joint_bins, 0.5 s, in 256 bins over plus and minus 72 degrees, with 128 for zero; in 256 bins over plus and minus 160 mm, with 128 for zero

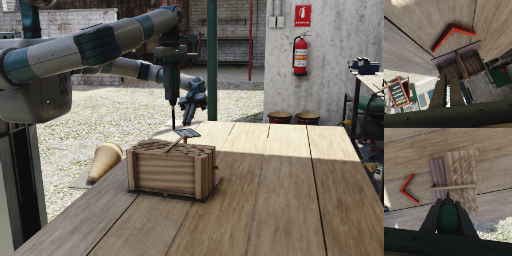R joints 102 18 -82 93 -78 100 -82, 586 -18 1083, 0 1 -100, -34 -94 -1, 32. L joints 56 68 -67 93 -40 65 -102, 555 292 907, 0 -89 -46, 96 -13 23, 7. Torso joints 667. Base. Camera 962 -1292 1329, -23 94 -26, 97 23 -2

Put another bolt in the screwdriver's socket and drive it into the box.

126 147 128 136 127 129 117 45 136 138 125 126 98 143 109 17 129 128 128 128
